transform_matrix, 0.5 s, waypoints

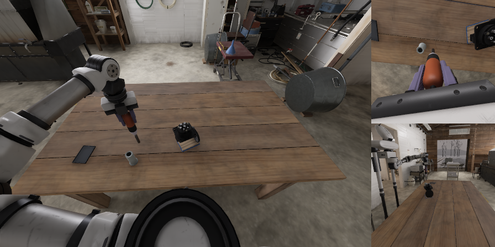R 634 212 1068, 0 -1 -100, 34 -94 0, 34. Base. Camera 249 -4 1472, 67 -3 -75, -5 -100 0
matrix: 0.941 0.338 -0.003 0.634 0.338 -0.941 -0.006 0.212 -0.005 0.004 -1.000 1.068; gripper: 0.034
base: 0.000 0.000 0.000

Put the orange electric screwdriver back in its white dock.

matrix: 0.941 0.339 -0.005 0.609 0.339 -0.941 -0.005 0.273 -0.006 0.003 -1.000 1.050; gripper: 0.000
base: 0.000 0.001 0.000
